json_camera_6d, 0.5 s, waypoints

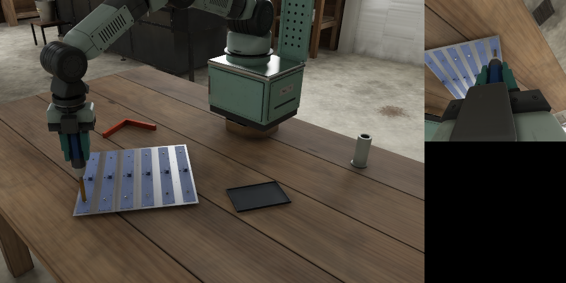R -318 29 884, -5 87 49, -98 4 -17, 31. Camera 609, 0 -88 -48
{"arm": {"position": [-0.318, 0.029, 0.884], "rotation": [0.169, 0.495, -0.852, -0.984, 0.038, -0.173], "gripper": 0.031}}

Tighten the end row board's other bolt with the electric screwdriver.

{"arm": {"position": [-0.321, 0.033, 0.887], "rotation": [0.169, 0.483, -0.859, -0.985, 0.049, -0.166], "gripper": 0.000}}
